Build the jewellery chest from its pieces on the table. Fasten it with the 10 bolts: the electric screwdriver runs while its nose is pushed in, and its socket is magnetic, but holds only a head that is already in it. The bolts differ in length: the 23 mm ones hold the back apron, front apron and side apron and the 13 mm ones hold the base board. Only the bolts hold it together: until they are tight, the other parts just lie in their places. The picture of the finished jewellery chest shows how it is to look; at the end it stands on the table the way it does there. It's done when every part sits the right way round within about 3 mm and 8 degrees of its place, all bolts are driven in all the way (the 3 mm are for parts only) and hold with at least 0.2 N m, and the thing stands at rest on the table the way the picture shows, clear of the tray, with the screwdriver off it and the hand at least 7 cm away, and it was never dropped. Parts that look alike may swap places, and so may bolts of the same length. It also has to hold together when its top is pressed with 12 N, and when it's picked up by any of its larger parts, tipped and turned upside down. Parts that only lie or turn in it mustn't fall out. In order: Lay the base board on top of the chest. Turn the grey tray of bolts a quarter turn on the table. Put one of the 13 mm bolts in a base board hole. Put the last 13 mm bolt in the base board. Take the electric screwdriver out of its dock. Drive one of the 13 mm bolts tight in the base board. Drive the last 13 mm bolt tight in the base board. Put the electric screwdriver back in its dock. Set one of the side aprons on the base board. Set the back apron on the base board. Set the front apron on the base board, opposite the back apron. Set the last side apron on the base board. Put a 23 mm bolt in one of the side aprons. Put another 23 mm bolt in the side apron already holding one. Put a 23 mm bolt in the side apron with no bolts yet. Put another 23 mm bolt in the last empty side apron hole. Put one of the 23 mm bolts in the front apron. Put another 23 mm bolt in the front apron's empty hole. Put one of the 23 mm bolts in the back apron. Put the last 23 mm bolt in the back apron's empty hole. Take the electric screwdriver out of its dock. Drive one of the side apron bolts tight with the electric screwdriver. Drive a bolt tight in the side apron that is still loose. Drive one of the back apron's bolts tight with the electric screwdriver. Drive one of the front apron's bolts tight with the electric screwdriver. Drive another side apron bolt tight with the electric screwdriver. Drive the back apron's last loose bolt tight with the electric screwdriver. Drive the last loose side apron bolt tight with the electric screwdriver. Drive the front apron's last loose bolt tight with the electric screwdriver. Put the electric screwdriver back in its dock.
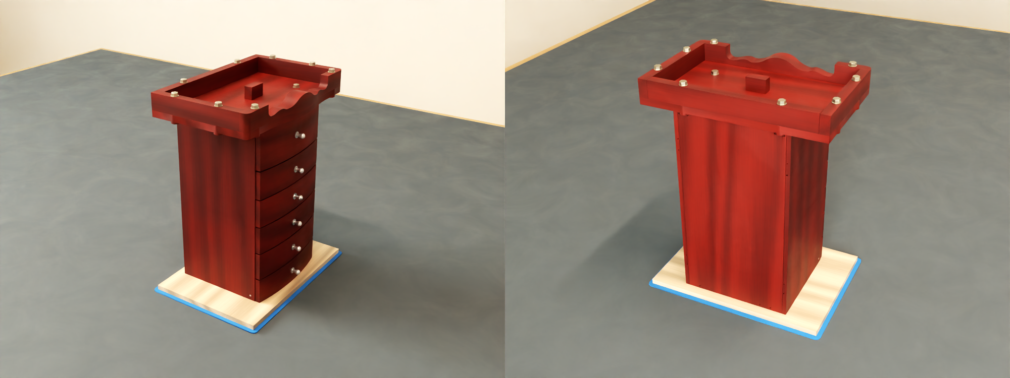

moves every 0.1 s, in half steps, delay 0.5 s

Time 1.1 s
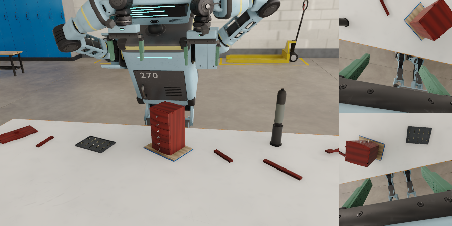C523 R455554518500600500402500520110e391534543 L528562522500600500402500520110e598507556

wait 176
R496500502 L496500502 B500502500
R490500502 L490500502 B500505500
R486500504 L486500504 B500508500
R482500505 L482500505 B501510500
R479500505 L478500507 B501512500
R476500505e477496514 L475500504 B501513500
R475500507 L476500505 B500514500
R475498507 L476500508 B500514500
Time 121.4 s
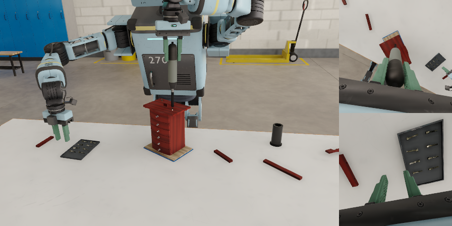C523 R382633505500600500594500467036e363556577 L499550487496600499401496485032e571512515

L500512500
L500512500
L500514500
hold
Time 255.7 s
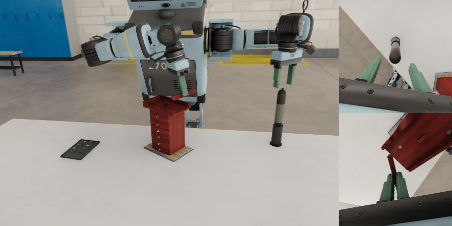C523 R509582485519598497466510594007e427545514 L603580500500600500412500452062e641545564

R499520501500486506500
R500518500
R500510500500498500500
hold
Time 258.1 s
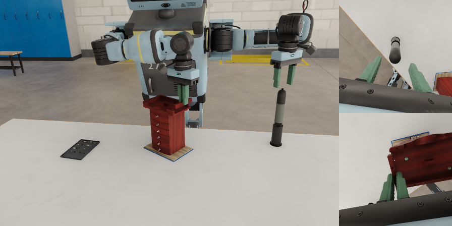C523 R508590486500600500426500568007e436544514 L603580500500600500412500452062e641545564

R499504499
R499506499
hold
R499508499
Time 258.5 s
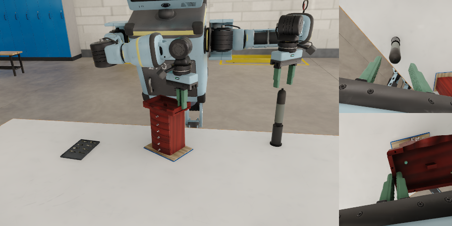C523 R506594486500600500426500568007e435546514 L603580500500600500412500452062e641545564

R500508497
hold
R501508499
R500508500
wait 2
R499508499
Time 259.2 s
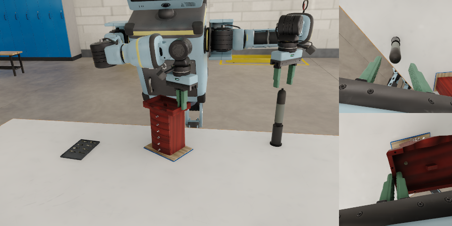C523 R506594486500600500426500567007e435546514 L603580500500600500412500452062e641545564

hold
R500508500
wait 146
R500508500501500501514
R500508500501500501513
hold
hold
R499494501
R499480501
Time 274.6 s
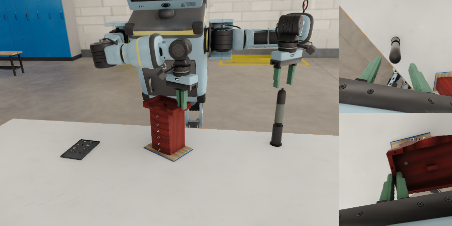C523 R506594486500600500426501567007e435546514 L603580500500600500412500452062e641545564

R499468499
R499466499
R500474500
R500486500
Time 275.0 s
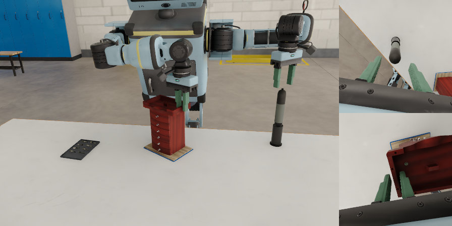C523 R506596486500600500426500567020e435547514 L603580500500600500412500452062e641545564

hold
hold
hold
hold
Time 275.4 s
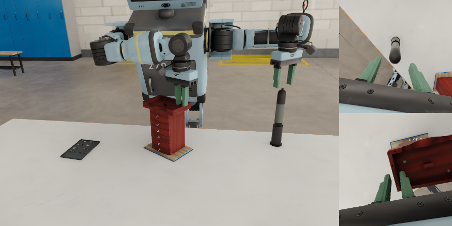C523 R506590486500600500426500567020e435544514 L603580500500600500412500452062e641545564

hold
R500500497 L500500497 B499500500
R498500493 L498500493 B497500500
R498500487 L498500487 B494500500
R498500485 L498500485 B491500500
R496500480 L496500480 B489500500
R496500478 L495500476 B488500500
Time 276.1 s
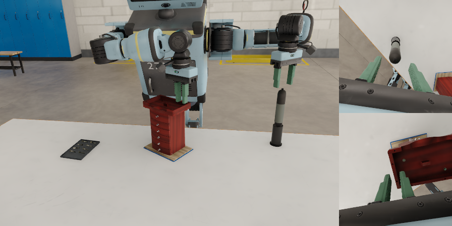C523 R506588486500600500426500567020e435543514 L603580500500600500412500452062e641545564

R494500473 L494500473 B487500500
R494500471 L496500472 B486500500
R494500471 L496500472 B485500499
R494500473 L493500472 B485499499
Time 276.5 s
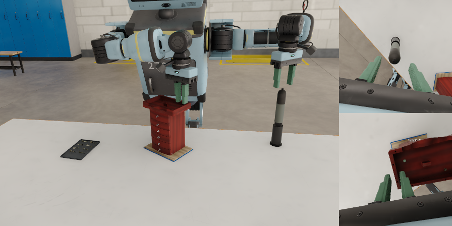C523 R506588486500600500426500567020e436543516 L603580500500600500412500452062e641545564

R494500473 L494500473 B486499500
R494500473 L494500473 B487500500
R496500478 L496500478 B489500500
R498502482 L498500482 B491500500
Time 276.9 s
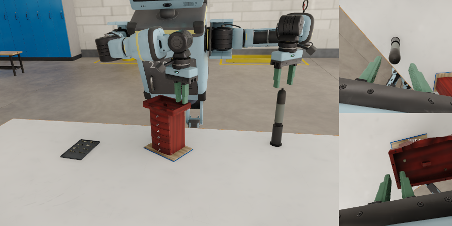C523 R506588485500600501426500567020e439542522 L603580500500600500412500452062e641544564

R496502486 L496500486 B493500500
R497500489 L498500490e498492493 B495500500
L500500494
hold
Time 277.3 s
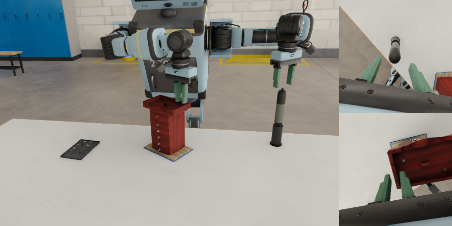C523 R506588486500600500426500568020e443542528 L603580500500600500412500452062e641544564

hold
hold
hold
hold
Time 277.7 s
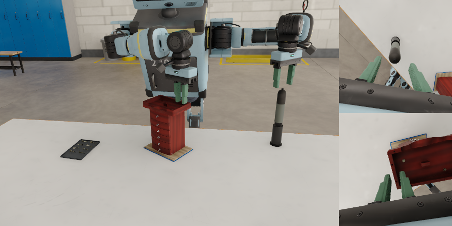C523 R506588486500600500426500568020e445541532 L603580500500600500412500452062e641543565

hold
hold
hold
hold
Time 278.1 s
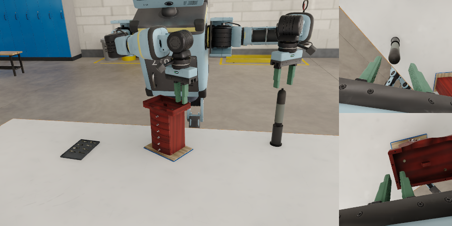C523 R506588486500600500426500568020e445541532 L603580500500600500412500452062e641543564

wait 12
R493492502499502499500
R482482505500506497500
R461474511498512493500
R441468517498518487500
R426470522498524485500
R418480528499526483500
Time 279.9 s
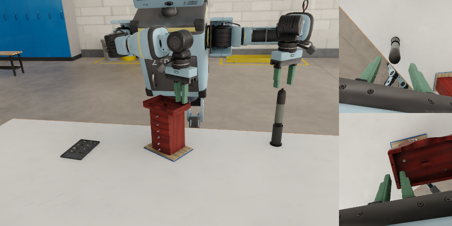C523 R506588486500600500426500568020e445541532 L603580500500600500412500452062e641543565

R415494529500528482500
R416506527500528482500
R416518524500528482500
R416528524503528481500
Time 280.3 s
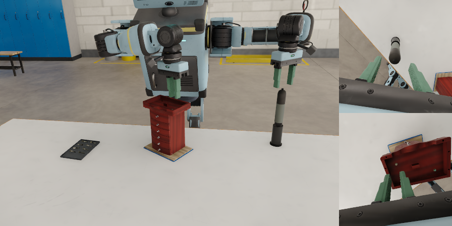C523 R498583488505600498433505574020e432540532 L603580500500600500412500452062e641543565

R419536524505528480500
R423538522505528480500
R423542522506526481500
R422548524506526481504
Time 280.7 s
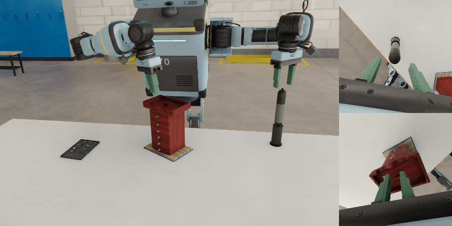C523 R479581494518598495451514586020e407544538 L603580500500600500412500452062e641543565

R422552524507526480500
R423554522506526478497
R425556521507526480500
R429554522510524480500
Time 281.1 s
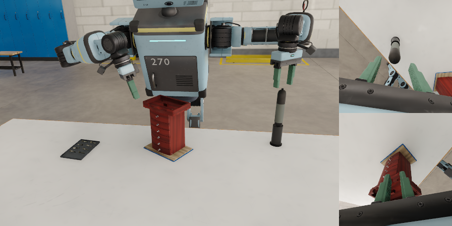C523 R462588499531595491473518595020e386553550 L603580500500600500412500452062e641543565

R430552521509524478500
R427554521509524478500
R427556521510522480500e476504565
R430558521512522478500
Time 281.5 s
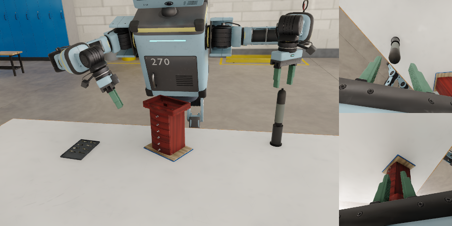C523 R444599504544589488496515599021e371562568 L603580500500600500412500452062e641543565

R434558519514522478500
R436558518513520479500
R447554514510518482500
R464550510508512488500
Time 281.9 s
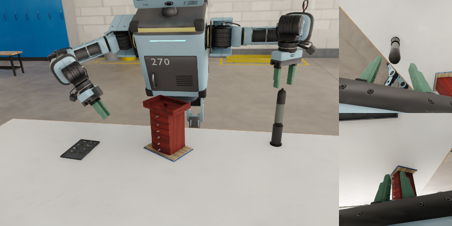C523 R428611509555582485516507598021e363566586 L603580500500600500412500452062e641543565

R480542504504506493500
R492534500
R499522501
hold
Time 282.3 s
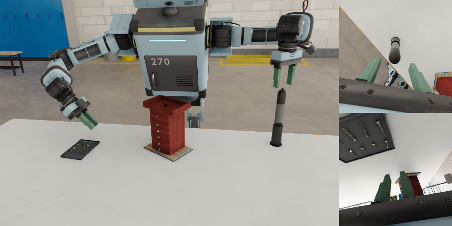C523 R413624513565574483532494594021e360568596 L603580500500600500412500452062e641543565

R500502500
hold
hold
hold
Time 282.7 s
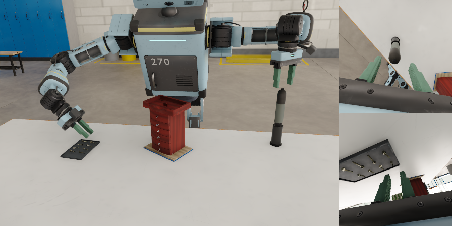C523 R408633514569570481537488592021e361572598 L603580500500600500412500452062e641543565

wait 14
R501504499500500500493
R506516497
R508522497500500500494
R507520498
R503514500
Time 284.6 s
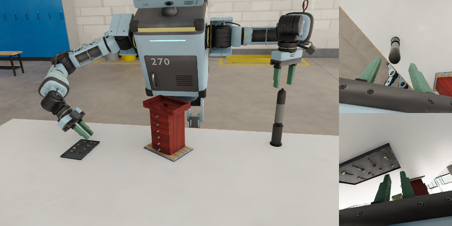C523 R408634515569570481537488592021e361572597 L603580500500600500412500452062e641543565

R500508500
R500504500
R501506499
hold
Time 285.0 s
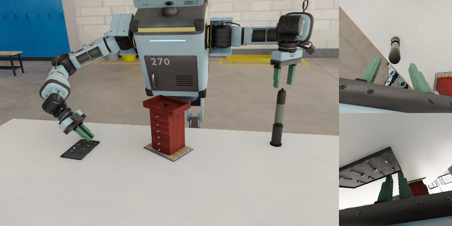C523 R409638514569570481537488592013e362574596 L603580500500600500412500452062e641543565

R500502500
R500500500500500500487
hold
R500500500
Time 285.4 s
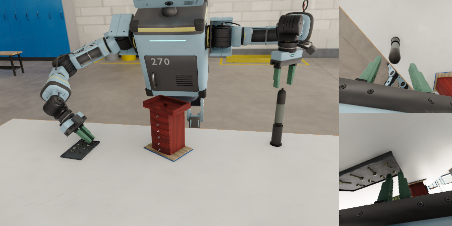C523 R409640514569570481537488592013e362575596 L603580500500600500412500452062e641543565

hold
hold
hold
hold
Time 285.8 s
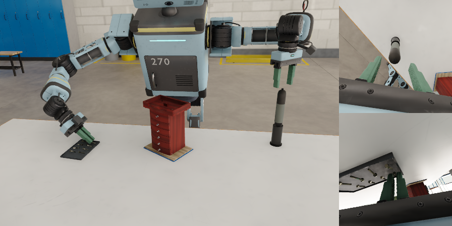C523 R409640514569570481537488592006e362575596 L603580500500600500412500452062e641543565

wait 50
R500492500
R501476499
R503464497507504501500
R510460498516508501500
R521456497526514501500
R534452495537520501500
R544450493543526501500
R548448495545528503500e505476459
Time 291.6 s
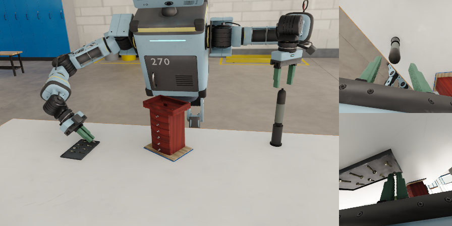C523 R410638514569570481537488592006e362574596 L603580500500600500412500452062e641543565

R549448496547528505500
R552448496547530505500
R554452497547530507500
R552452496546530509500
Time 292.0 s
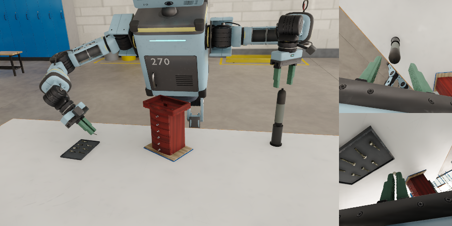C523 R414628513567574488547471584006e361570593 L603580500500600500412500452062e641543565

R555452493544530510500
R558452490543532512500
R558452490542532513500
R556454491543532515500
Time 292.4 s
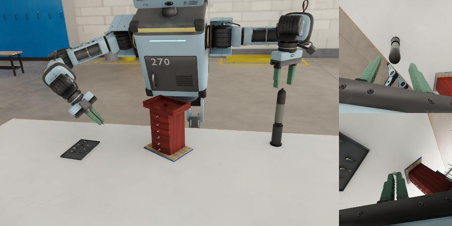C523 R425616512563578500564448557006e363565583 L603580500500600500412500452062e641543565

R556454491543532515500
R555454493542532516500
R555456493539532519500e545464447
R558456493541530521500
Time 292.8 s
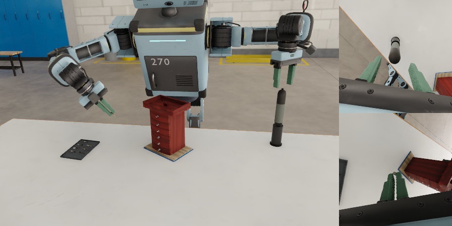C523 R437605511558580513578441520006e369561571 L603580500500600500412500452062e641543565

R559456491541530521500
R559460491539532522500
R556462491535530524500
R552468493531526522500
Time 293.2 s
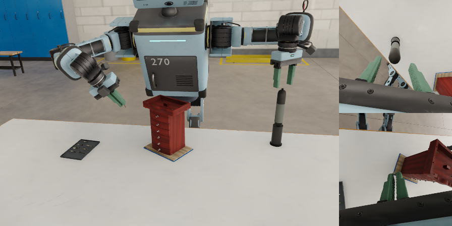C523 R450595509553581526585450482006e378556558 L603580500500600500412500452062e641543565

R544480493525520517500
R535496494516514512500
R521512497510508507500
R508522500
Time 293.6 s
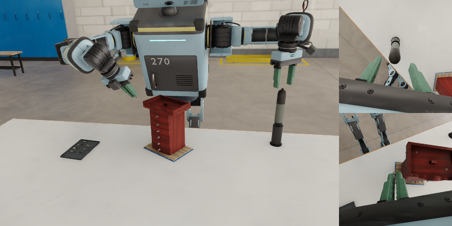C523 R463586507548579539583475450006e390548547 L603580500500600500412500452062e641542565

R500520500500502500500
R499510501
R500502500500500500500
hold
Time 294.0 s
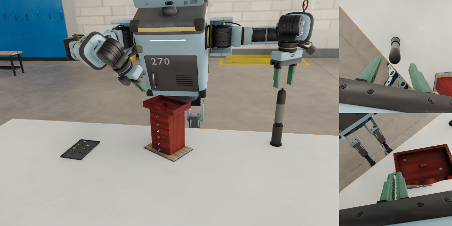C523 R473581505543577547576497435006e401544540 L603580500500600500412500452062e641542565

R500500500
hold
hold
hold
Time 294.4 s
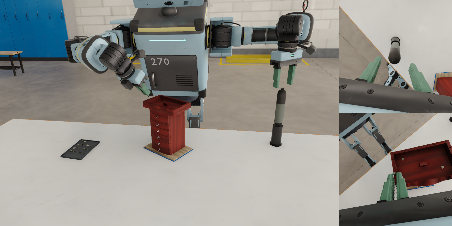C523 R474585505544577547574499433006e402546540 L603580500500600500412500452062e641542565

hold
hold
hold
hold
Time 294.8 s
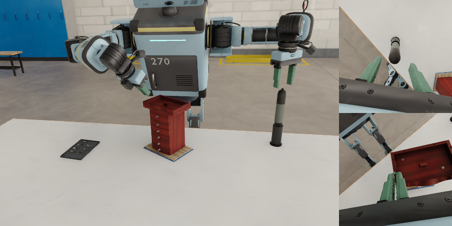C523 R474585505543577548574499433006e402546540 L603580500500600500412500452062e641542565

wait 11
R500502500
R500506500
R499510499
R499510499
R500508500
hold
R501504501
hold
R503502500
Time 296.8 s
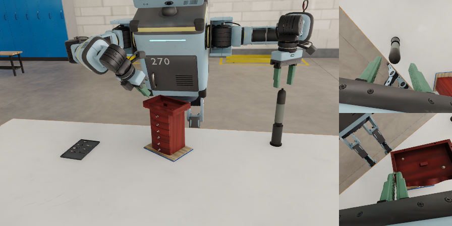C523 R474586505543577548574499433006e402547540 L603580500500600500412500452062e641542565

R501500501
hold
hold
R501500501
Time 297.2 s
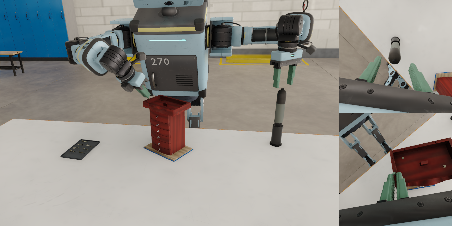C523 R474587505543577548574499433006e402547540 L603580500500600500412500452062e641542565

hold
R500500503
hold
R501500499
